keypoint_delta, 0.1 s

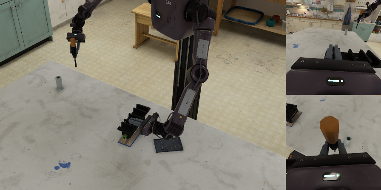R -426 1093 1874, -9 64 -76, -99 0 11, 28. L -44 1183 1319, -89 7 45, 45 1 89, 6. Base. Camera 1332, 1 61 79, 100 -1 0

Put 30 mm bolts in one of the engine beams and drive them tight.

R500499500474500504528500497 L500501500499501496503501504 B500500500
